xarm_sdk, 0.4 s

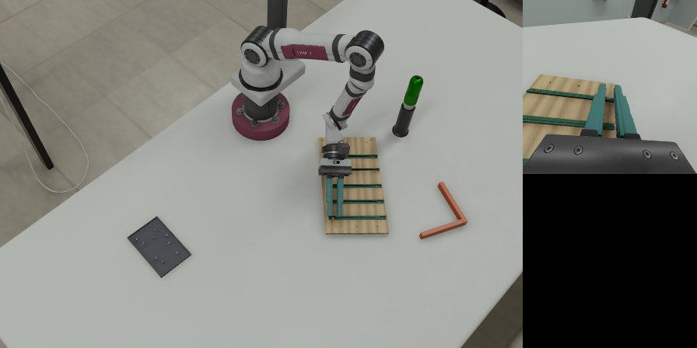R 379 -108 42, 63 -66 -40, -70 -71 7, 13. Camera 769 -769 1345, -39 39 -83, 71 71 0
arm.set_servo_cartesian([379.2, -108.0, 42.0, 170.3, -65.9, -35.9])
arm.set_gripper_position(140)

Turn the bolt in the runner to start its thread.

arm.set_servo_cartesian([379.4, -104.8, 46.7, 133.6, -47.9, -14.8])
